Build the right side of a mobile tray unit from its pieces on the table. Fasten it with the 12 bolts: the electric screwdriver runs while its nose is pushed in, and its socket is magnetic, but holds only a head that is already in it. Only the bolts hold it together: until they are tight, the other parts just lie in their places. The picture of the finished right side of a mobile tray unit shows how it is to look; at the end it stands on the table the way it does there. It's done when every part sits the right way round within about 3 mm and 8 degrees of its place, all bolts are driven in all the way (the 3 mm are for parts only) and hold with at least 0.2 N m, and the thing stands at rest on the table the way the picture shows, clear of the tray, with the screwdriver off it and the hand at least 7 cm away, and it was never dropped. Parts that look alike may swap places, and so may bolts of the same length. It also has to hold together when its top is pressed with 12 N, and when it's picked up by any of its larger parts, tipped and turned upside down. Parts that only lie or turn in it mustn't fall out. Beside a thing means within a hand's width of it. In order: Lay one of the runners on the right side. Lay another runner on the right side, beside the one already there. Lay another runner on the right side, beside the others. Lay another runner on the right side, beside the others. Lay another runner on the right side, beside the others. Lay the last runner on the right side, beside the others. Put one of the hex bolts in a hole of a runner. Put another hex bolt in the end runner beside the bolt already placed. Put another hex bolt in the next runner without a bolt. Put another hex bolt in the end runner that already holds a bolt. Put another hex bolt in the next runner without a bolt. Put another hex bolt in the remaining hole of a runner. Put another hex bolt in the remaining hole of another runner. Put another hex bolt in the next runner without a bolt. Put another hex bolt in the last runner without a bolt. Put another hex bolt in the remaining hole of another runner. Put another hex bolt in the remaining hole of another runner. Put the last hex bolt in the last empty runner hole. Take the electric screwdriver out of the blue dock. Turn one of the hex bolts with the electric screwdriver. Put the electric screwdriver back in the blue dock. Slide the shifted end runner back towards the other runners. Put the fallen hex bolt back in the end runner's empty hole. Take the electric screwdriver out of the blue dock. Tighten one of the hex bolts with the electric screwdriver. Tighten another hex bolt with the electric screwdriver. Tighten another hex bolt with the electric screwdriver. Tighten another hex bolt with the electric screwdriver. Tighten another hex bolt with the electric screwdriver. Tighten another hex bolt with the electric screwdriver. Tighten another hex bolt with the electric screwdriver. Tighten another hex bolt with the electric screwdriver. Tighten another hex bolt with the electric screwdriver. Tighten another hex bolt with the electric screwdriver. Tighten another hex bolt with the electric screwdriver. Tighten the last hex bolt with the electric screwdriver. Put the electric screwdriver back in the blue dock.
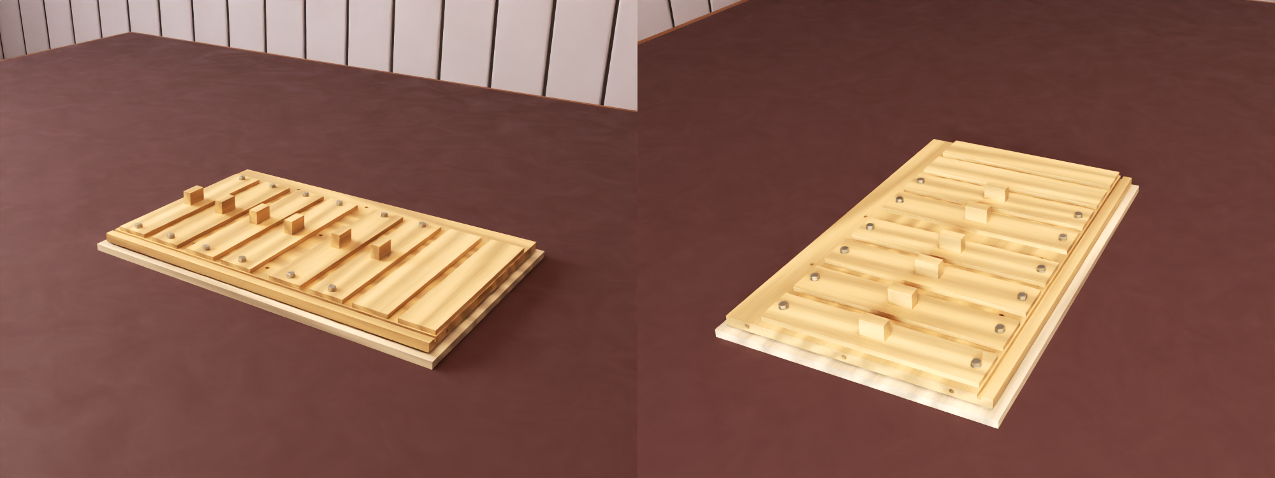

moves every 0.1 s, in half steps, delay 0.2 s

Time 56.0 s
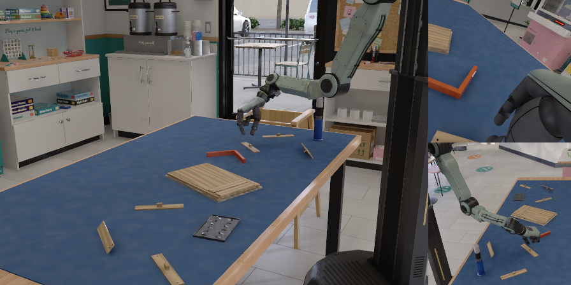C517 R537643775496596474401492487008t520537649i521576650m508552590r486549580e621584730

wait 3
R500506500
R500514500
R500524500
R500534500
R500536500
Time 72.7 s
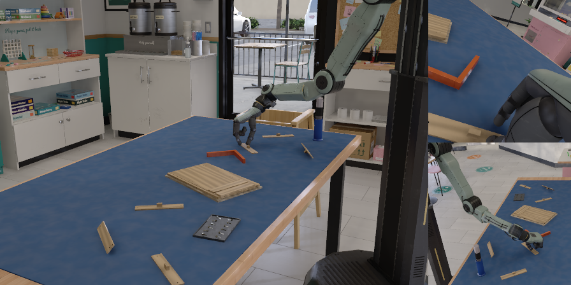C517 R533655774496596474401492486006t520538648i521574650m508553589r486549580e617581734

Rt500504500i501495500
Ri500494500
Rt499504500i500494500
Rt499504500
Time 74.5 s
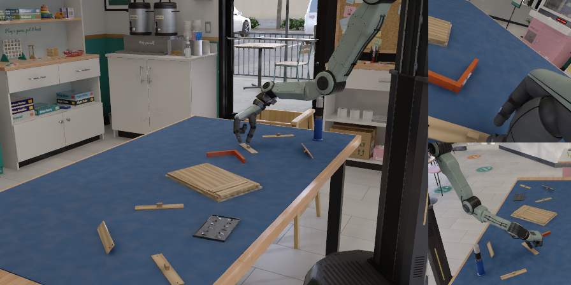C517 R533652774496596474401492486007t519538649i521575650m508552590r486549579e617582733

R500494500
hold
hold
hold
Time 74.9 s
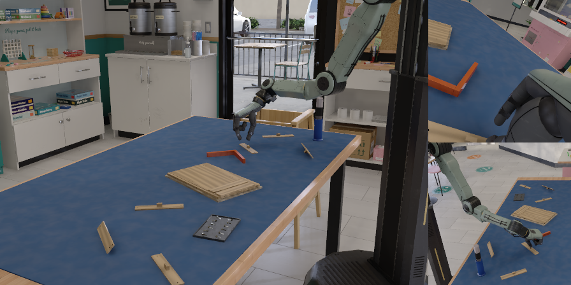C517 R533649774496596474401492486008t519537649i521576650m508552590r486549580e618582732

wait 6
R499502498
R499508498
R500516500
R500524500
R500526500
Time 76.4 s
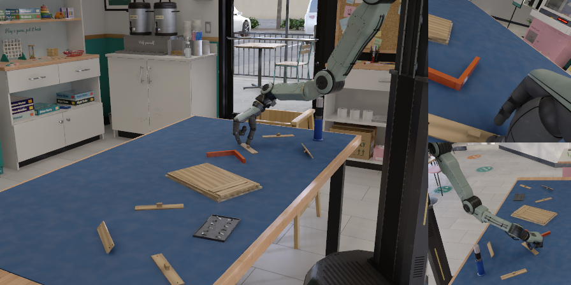C517 R533655774496596474401492486008t519537649i521576650m508552590r486549580e617581734

Rt500506500i501495500
Rt500505500i501495500
Rt500505500i501495500
Rt500505500i501495500
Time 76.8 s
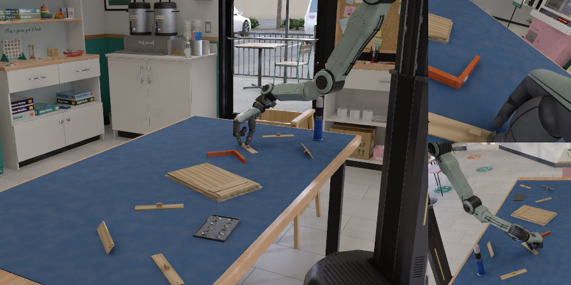C517 R533656774496596474401492486000t520543649i521571650m508552590r486549580e617581734

Rt500504500i500495500
Rt500503499i500497499
Rt501511497i502489497m500500497r500500497
Rt501516495i502485495m500499496r500500496
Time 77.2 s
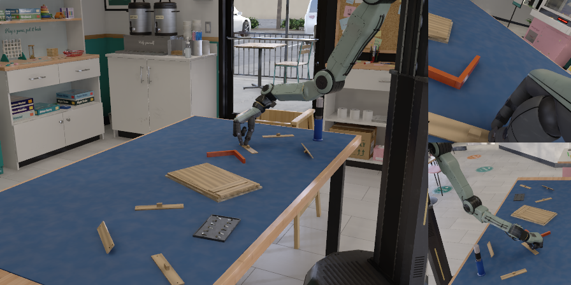C517 R533656774496596474401492486000t520548649i522566651m508552590r486549580e617581734

Rt502520493i503481493m500500496
Rt501514495i502486495m500500496r500500497
Rt501512496i502488496m500500497r500500497
R500496500t501506497i501493497m500499499r500500499
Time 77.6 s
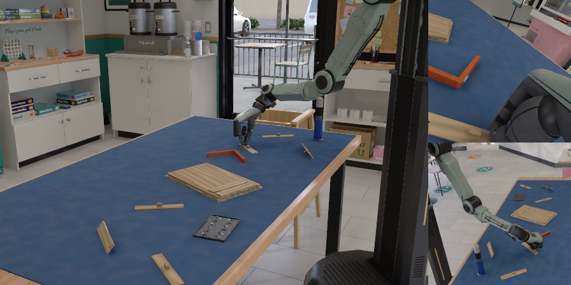C517 R533656774496596474401492486000t519551649i522564651m508552586r486549576e617581734

R502492499t501496499i500503499m500500503r500500503
R502486499t501488500i498514501m499501506r500500505
R500482500t500488500i498512500r500500505
R500480500i499508500
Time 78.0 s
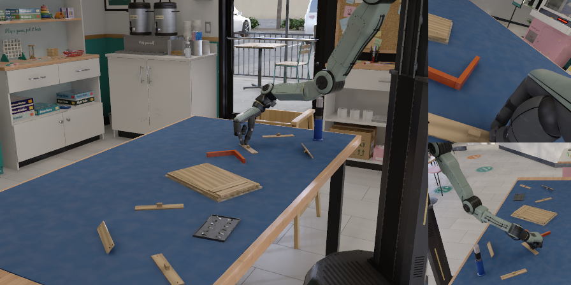C517 R533655774496596474401492486000t519549648i522564650m508552584r486549575e617581733

R500478500t500496500m500500501
R499482498
R497490499
R500496500
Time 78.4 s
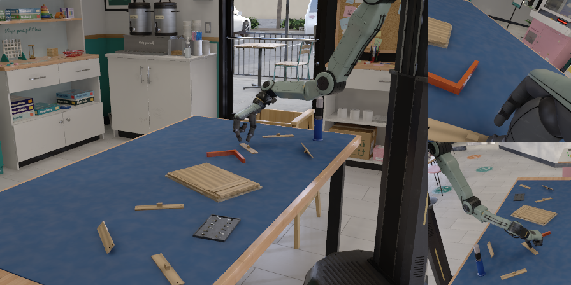C517 R533650774496596474401492486007t519537648i521575650m508553589r486549580e618582732

R500498500
hold
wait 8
R500506500
R501514502
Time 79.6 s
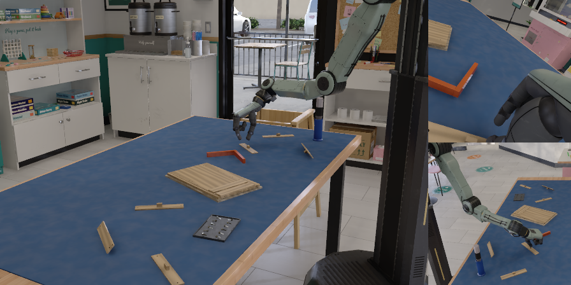C517 R533649774496596474401492486008t519537649i521575650m508553590r486549580e618582732

R499520503
R500526500
R500522500
R500514500t500501500i500499500
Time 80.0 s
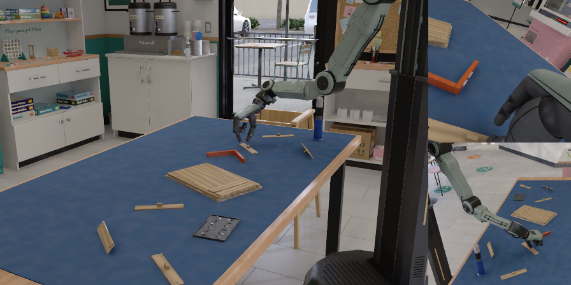C517 R533652774496596474401492486008t519537649i521575650m508553590r486549580e617582733

R500506500t500505500i500495500
hold
Rt500505500i501495500
Rt500504500i501495500
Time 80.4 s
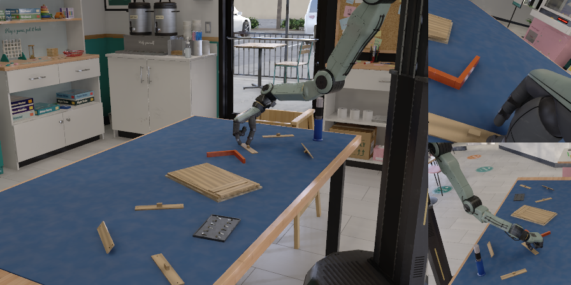C517 R533655774496596474401492486006t519538649i521574650m508553590r486549580e616581734

Rt500504500i501495500
Rt500504500i501495500
Rt500504500i500495500
Rt500504500
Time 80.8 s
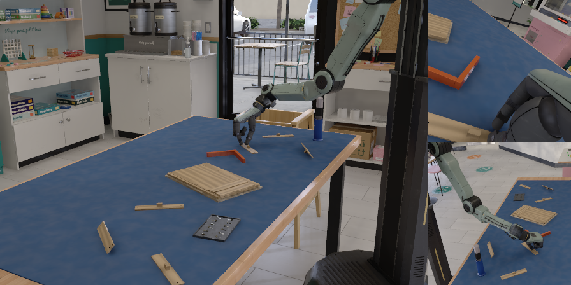C517 R533655774496596474401492486000t520544649i522567650m508553590r486549580e616581734

Rt500501499
Rt500506498i501492498m500500499r500500499
Rt501513496i502485495m500500496r500500496
Rt502518494i504481493
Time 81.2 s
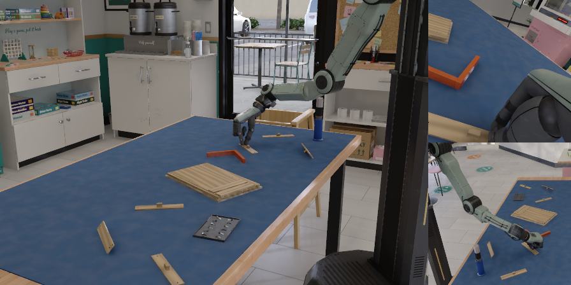C517 R533655774496596474401492486000t520547649i522564651m508553590r486549580e616581734

Rt502518494m500500496r500500496
Rt501517494i501484494
R500496500t500507497i495493497m500500501r500500501
R500490500t500494500i494507500m500500504r500500504
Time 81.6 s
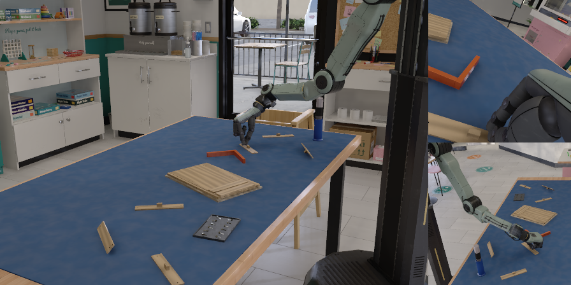C517 R533655774496596474401492486000t520549648i530559650m508553585r486549575e616581734

R499486498t502489500i498515500m500500505r500500505
R501482497t502490500i498516500
R502478499i498511500
R500480500
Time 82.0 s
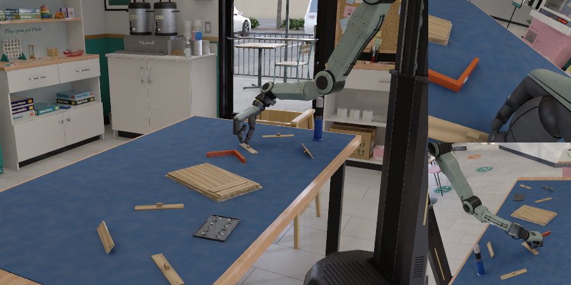C517 R532653774496596474401492486000t519541648i523569650m508553589r486549579e617581733

R498486501i499501500
R498492501
R501494502
hold
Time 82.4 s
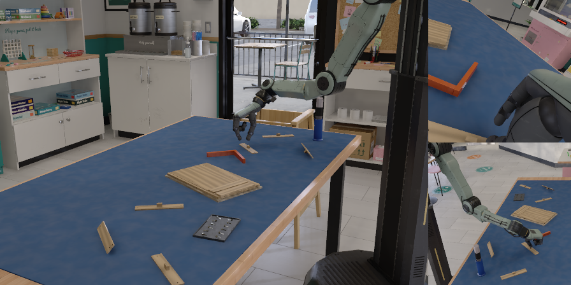C517 R533649774496596474401492486008t520537648i521575650m508553590r486549580e618582732

R500500500
hold
hold
hold
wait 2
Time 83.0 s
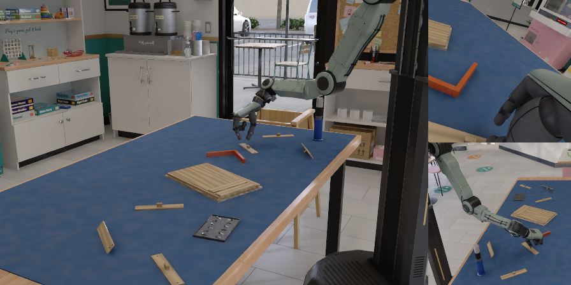C517 R533649774496596474401492486008t520537648i521576650m508553590r486549580e618582733

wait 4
R500508500
R500516500
R499524498
R501526497
R502522499
